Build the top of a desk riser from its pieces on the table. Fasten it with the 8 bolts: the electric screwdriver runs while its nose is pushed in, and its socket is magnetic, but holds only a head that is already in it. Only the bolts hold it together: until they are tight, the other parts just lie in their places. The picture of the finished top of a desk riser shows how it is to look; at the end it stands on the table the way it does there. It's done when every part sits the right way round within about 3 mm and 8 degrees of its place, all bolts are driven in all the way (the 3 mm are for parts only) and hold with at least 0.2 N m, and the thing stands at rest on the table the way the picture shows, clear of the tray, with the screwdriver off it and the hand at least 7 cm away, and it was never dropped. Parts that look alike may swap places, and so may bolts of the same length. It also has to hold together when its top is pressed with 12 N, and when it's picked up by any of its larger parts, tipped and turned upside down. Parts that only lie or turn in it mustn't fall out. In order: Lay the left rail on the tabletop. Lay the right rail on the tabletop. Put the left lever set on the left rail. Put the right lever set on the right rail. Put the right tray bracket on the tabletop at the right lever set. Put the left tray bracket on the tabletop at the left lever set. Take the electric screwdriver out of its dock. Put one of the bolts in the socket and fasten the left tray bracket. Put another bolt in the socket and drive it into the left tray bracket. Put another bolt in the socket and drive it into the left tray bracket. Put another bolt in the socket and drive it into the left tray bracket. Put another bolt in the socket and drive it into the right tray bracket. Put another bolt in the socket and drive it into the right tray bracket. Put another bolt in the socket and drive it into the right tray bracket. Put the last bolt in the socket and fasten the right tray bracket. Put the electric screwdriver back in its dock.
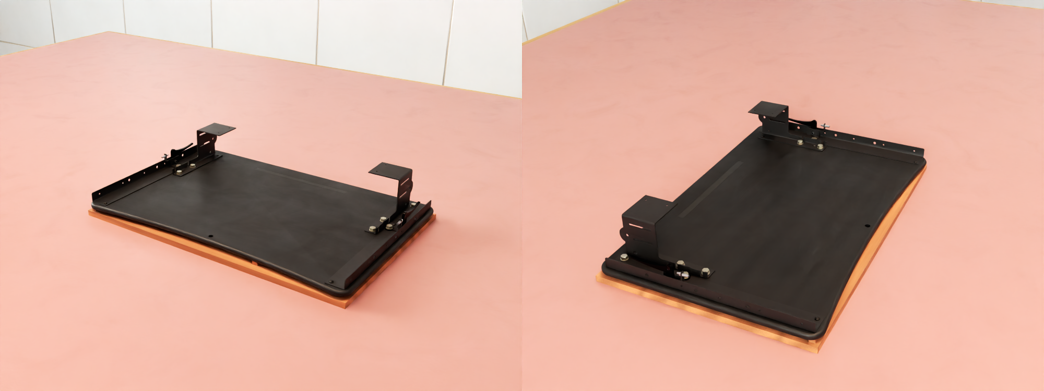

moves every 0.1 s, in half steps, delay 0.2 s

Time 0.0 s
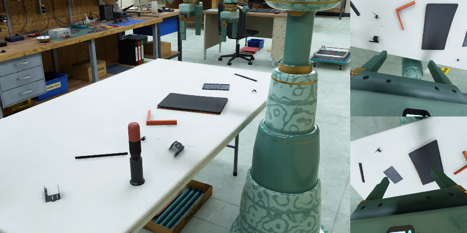C522 R568582693500600500448500415110e635515666 L521565626500600500551500586110e572513575

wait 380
L499498502
L493494512503506503500
L487486527508512506500e475496492
L480478541510520508500e455492487
L475474551513526511500e442488485
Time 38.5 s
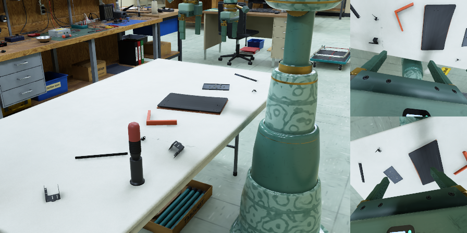C522 R568582694500600500448500415110e635515666 L520564628499600501554500584110e571513575

L476472554513532511500e430482480
L478476548513536509500e418474475
L480484534510536508500e413466470
L480494516505536505500e409456465
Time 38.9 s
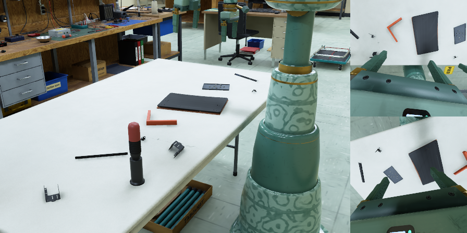C522 R568582694500600500448500415110e635515666 L515559638493599509567498574110e560510572

L476504490501534502500e405446458
L471514462496526499500e410440452
L462522436491518496500e417434448
L453524413490510494500e427430447
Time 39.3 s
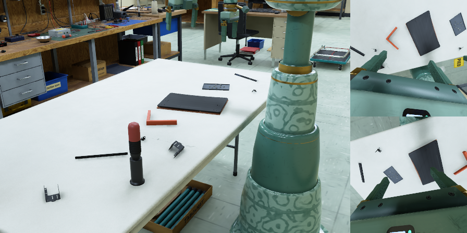C522 R568582694500600500448500415110e635515666 L511558642492599515584499554110e541501565

L447522396488504493500e437428443
L444518387488496493500e448432446
L446512386490490492500e459438449
L450506395492488494500e469444455
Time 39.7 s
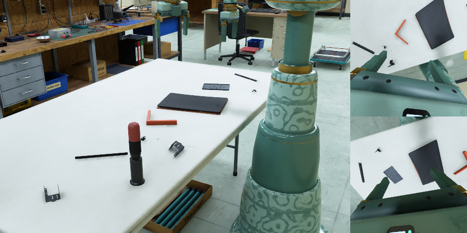C522 R568582694500600500448500415110e635515666 L500563622496600506589500546110e525487554

L461502411493488496500e479456462
L471500431495488497500e486466473
L481498455498492499500
L490498478498496499500
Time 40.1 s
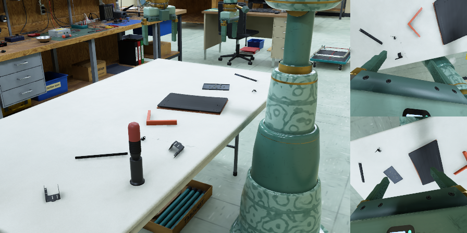C522 R568582693500600500448500415110e635515666 L490565601500600501584500554110e518475544

hold
hold
hold
hold
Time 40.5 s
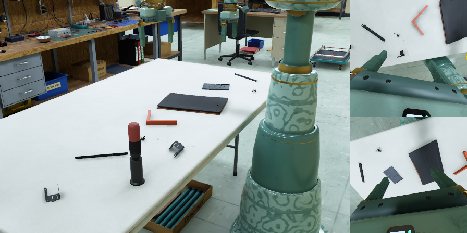C522 R568582693500600500448500415110e635515666 L488565597501600499583500556110e518473541

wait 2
R496498499501498502500
R482492497499494504500
R463486494500488508500e489498522
R445480488499482513500e485494537
R434476485498476515500e480490549
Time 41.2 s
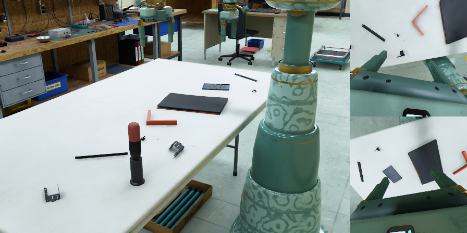C522 R567581693499600500449499414110e635515666 L488565597501600499583500556110e518473542

R426474481498470517500e474484557
R432478479498468515500e472478566
R443480480497466513500e473470574
R461488488498466509500e474464578
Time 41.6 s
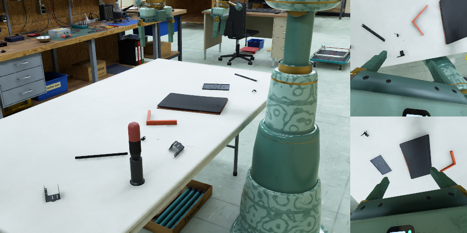C522 R553576690489599498465494406110e630513676 L488565597501600499583500556110e518473541

R479496500499468502500e477458581
R498506517498474499500e479452581
R517512539498480494500e485446581
R533516559502488491500e490442577
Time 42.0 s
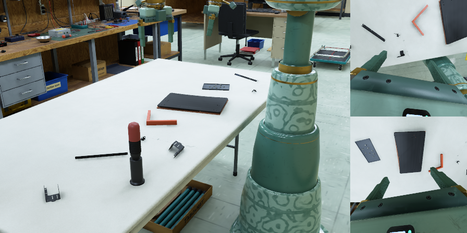C522 R543574687484599495490493401110e624505691 L488565597501600499583500556110e518473542

R546516577503494489500e495442572
R552514590503500487500e500442566
R555508593503506489500e503446557
R555504593506510490500e507450548
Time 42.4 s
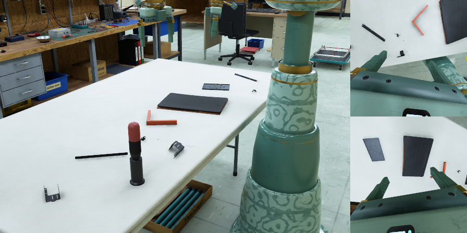C522 R549577698491599495499494400110e622494707 L488565597501600499583500556110e518473542

R551500586506510490500e507456540
R542498571504510493500e506466529
R532496556503508495500
R520496534501506498500e503484512
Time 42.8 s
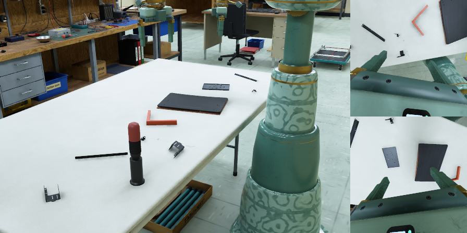C522 R561579717498600498493498400110e623483718 L488565597501600499583500556110e518473542

R510498514
hold
hold
hold
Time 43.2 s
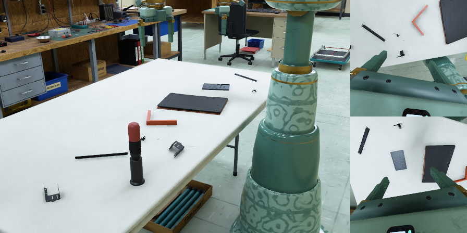C522 R565579726500600500489500401110e624479721 L488565597501600499583500556110e518473542

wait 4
L502498499
hold
Re505506509
R500498500
Re508510512
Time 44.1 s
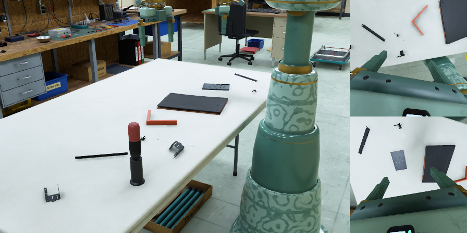C522 R565579726500600500489500401110e624479721 L488565597501600499583500556110e518473541

L498496501
Re510514514 Le493510489
Re511514516 Le492510488
Re511518516 Le492516488
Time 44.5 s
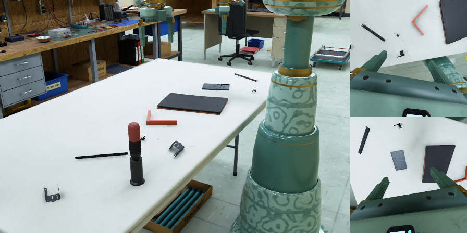C522 R565579726500600500489500401110e626481723 L488565597501600499583500556110e517475540

R500496500e510516514 Le495516489
Re509516512 L500496500e495518489
Re510518514 Le495520489
Re510520514 Le495520489
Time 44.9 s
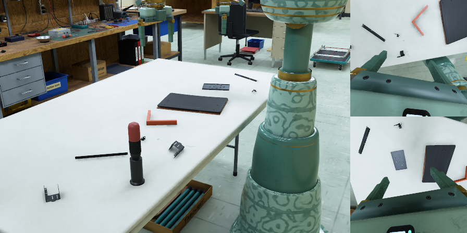C522 R565578726500600500489500401110e628484726 L488565597500600499583500556110e515478537

Re510522514 Le495522489
Re509520512 Le497522488
Re509522512 Le497524488
Re509522512 Le495524491
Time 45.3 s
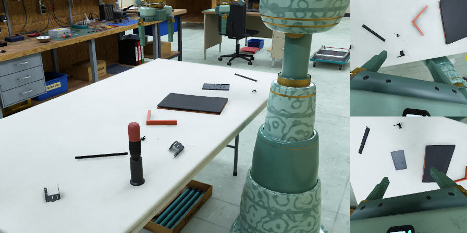C522 R565578726500600500489500401110e630489729 L488564597500600499583500556110e514482535

Re509524512 Le495524491
Re509524510 Le495524491
Re507524511 Le495524491
Re507526511 Le496526493
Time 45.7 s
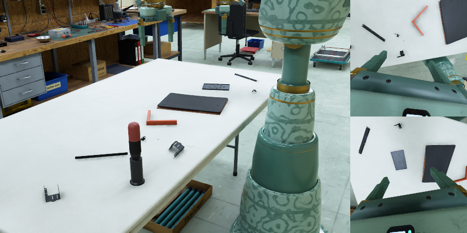C522 R565578726500600500489500401110e633493732 L488564597500600500583500556110e514487532

Re507526509 Le496526493
Re507524509 Le496526493
Re505524509 Le496526495
Re504522507 L500500500e496522495
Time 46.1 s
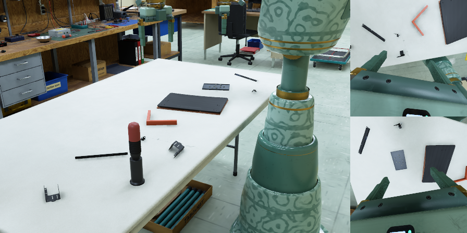C522 R565578726500600500489500401110e634499734 L488564597500600499583500556110e513492530

Re504522507 Le496522495
Re504522505 Le497522497
Le497520497
Le497518497
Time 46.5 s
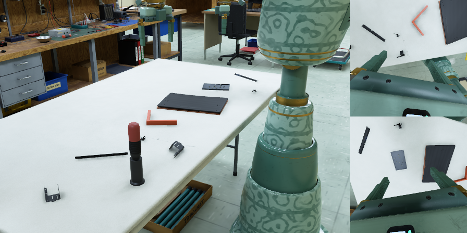C522 R565578726500600500489500401110e636504736 L488564597500600500583500556110e512498529

L501502498
R500500500e501512504 Le499516498
hold
Re501516504 Le498518499
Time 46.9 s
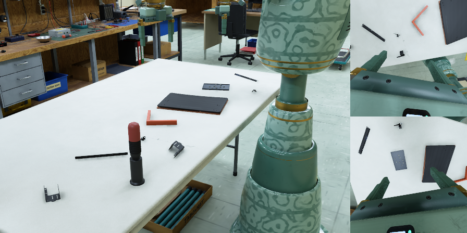C522 R565578726500600500489500401110e636508737 L488565597500600500583500556110e512501528

L501498502
hold
R500498500e501508502 Le498508501
hold
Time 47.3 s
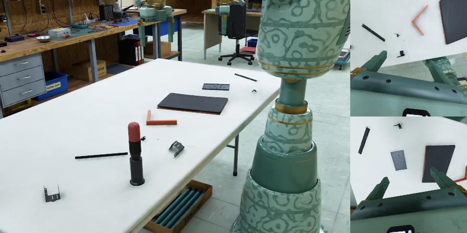C522 R565578726500600500489500401110e637510737 L488565597500600499583500556110e512505528

R502502499 L499502498
hold
L502502499
hold
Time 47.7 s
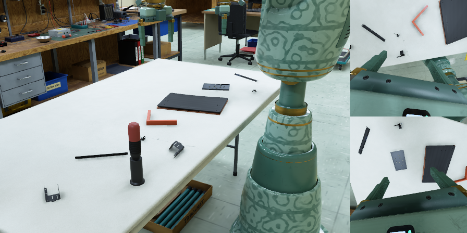C522 R565578726500600500489500401110e637511738 L488565597500600499583500556110e511505528

hold
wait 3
R500504500 L500504500
R500512500e500518500 L500512500e500516500
R500524500e501532502 L500524500e498530499
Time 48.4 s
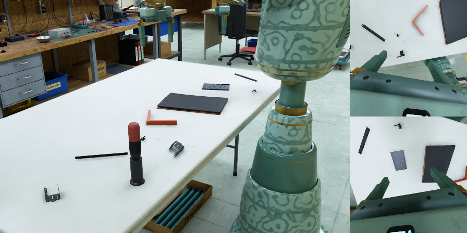C522 R565579726500600500489500401110e637511738 L488565597501600499583500556110e511506528

R502536499e501542504 L500534500e498540499
R500542500e499548504 L500542500e496546499
R502552499e499558504 L502552499e496554499
R502558499e499564504 L502558499e495562497
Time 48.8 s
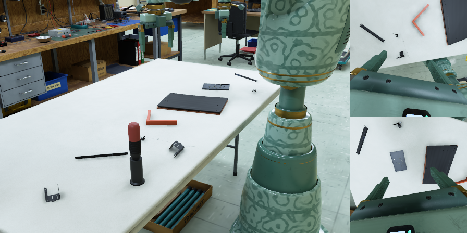C522 R565585726500600500489500401110e637517738 L488571597500600499583500556110e511511528

R500564500e498570507 L500564500e493568498
R500570500e496574509 L499570498e491574498
R499572498e495578514 L499572498e489576497
R501574498e497582518 L500574500e484580496
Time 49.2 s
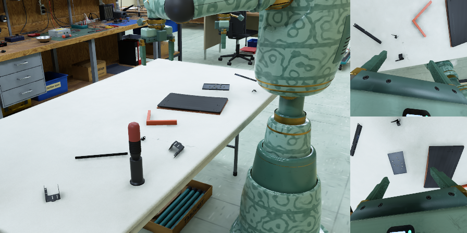C522 R565598726500600500489500401110e637531738 L488584597501600499583500556110e510524528

R502572499500500500500e496580522 L500572500500500500500e480578495
R500570500e495580526 L502570499e478576494
R500568500e494578531 L502568499e473576493
R502562499e494574537 L500562500e471570491
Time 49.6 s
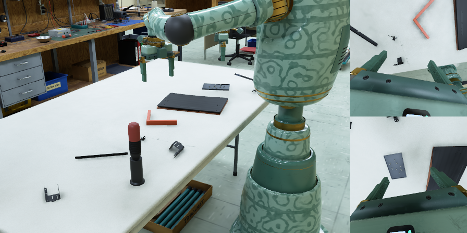C522 R565614726501600499489500401110e637547738 L488600597501600499583500556110e510540528

R502554499e494568539 L499554498e468564490
R502546499e495562541 L501544498e468556488
R500534500e493552541 L502534499e466546489
R502526499e494542539 L502526499e468538490
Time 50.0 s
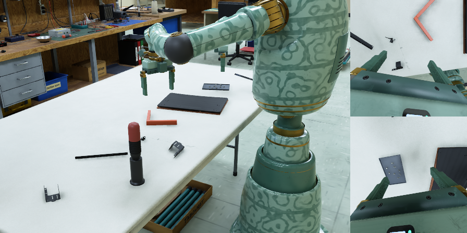C522 R565627726501600499489500401110e636560738 L488613597501600499583500557110e509554528

R502514499e496530536 L502514499e470526490
R502504499e496518530 Le475514492
Re494508524 Le481504493
hold
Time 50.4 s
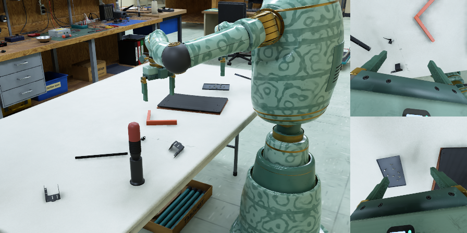C522 R565632726501600500489500401110e636568741 L488618597501600499583500556110e507561527

R500500500500500500500 L500498500500500500500
hold
hold
hold
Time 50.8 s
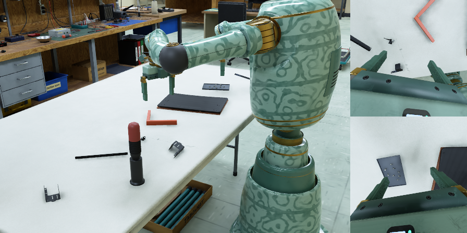C522 R565631726500600500489500401110e636568743 L488617597500600499583500556110e506562526

L500502500
hold
hold
hold
hold
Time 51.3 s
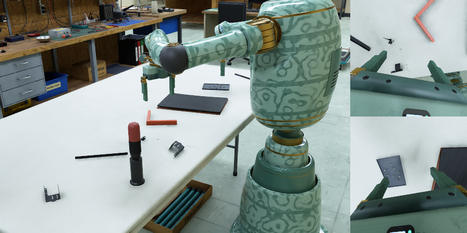C522 R565632726500600500489500401110e636568743 L488618597500600499583500556110e506562526

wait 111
L497500497500504500497
L489504489500514500500
L475508476500528500493
L458514462501544502500
L447518450501556502492
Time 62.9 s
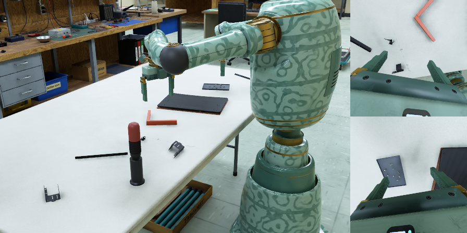C522 R565632726500600500489500401110e636569743 L487618596501600499585500553107e506562526

L438518442500566500500
L435518439500572500493
L433522438501574502500
L431522436501574502496
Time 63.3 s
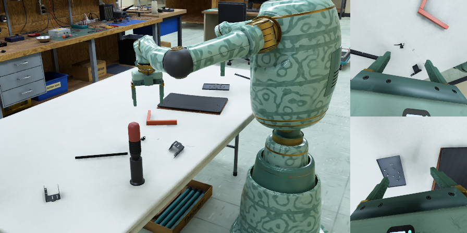C522 R565632726500600500489500401110e636569743 L477622587500600499599500516092e509564521

L429520439501574502500
L429518439501574502500
L431520438501574502500
L433522438501574502500
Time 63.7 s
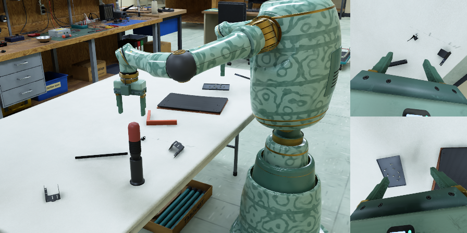C522 R565632726500600500489500401110e636569743 L462626573501600500593499462081e511566519

L436522441499574502500
L437520443499572502503
L438518447501566502500
L446516453501558502496
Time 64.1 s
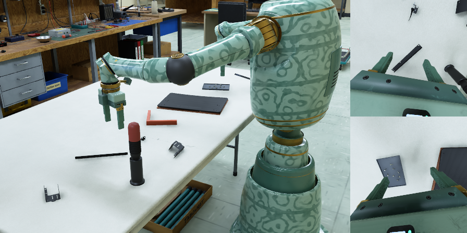C522 R565632726500600500489500401110e636569743 L448631560501600500559499419081e509569523

L461512465499544502500
L476506480499526502500
R502498499 L489502491499512502500
hold
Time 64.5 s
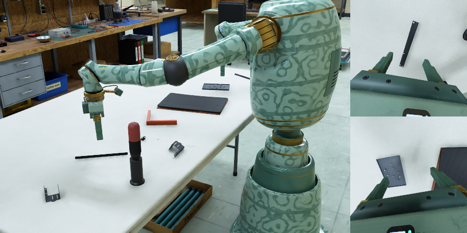C522 R565632726500600500489500401110e636569743 L437635549501600500521500402080e506572531

hold
hold
hold
hold
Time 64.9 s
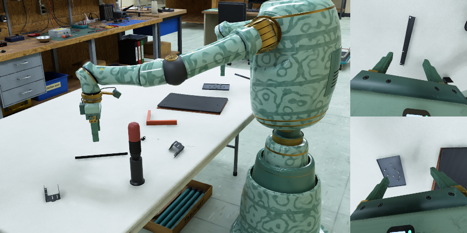C522 R565632726500600500489500401110e636568743 L436635548500600499515499401080e505572532

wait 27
L500504500500500500483
L502518499
L504534501501500502460
L509552504501500502469
L509560504500500500479
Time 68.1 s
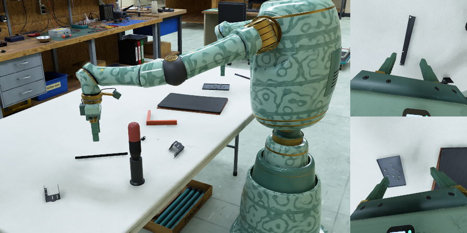C522 R565632726500600500489500401110e636568743 L436637548500600499516499401063e505573533

L509558504
L507550502
L504538501
L500524500
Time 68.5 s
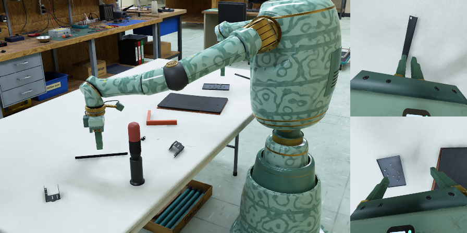C522 R565632726500600500489500401110e636568743 L438647549500600499516499401014e506578534

L500516500
L500510500501500502503
L499504498
L501500498500500500496
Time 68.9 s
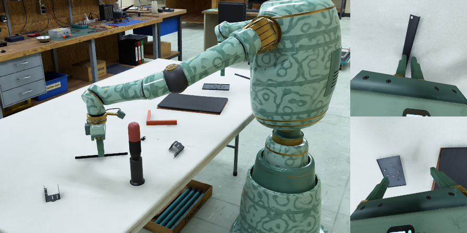C522 R565632726500600500489500401110e636568743 L438655549500600499516499401014e506581537

hold
hold
hold
hold
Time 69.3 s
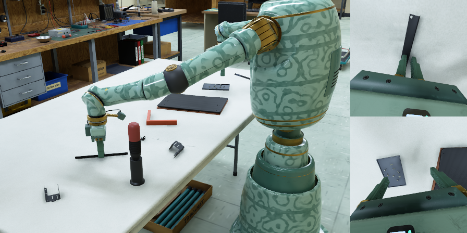C522 R565632726500600500489500401110e636568743 L438656549500600499516499401013e506581537

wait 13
L500500500500500500487
hold
hold
hold
hold
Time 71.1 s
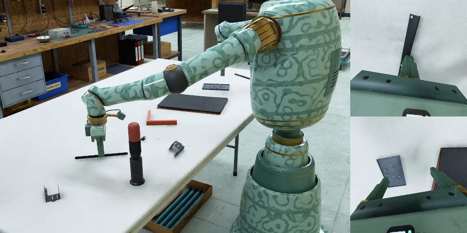C522 R565632726500600500489500401110e636568743 L438656549500600499516499401000e506581537

hold
L500498500
L502492501
L502484501
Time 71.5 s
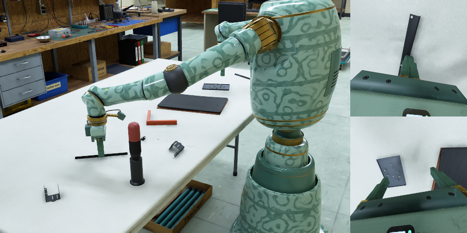C522 R565632726500600500489500401110e636568743 L438656549500600499516499401000e506581537

L500474500
L498466501e500480484
L498464501
L500464500
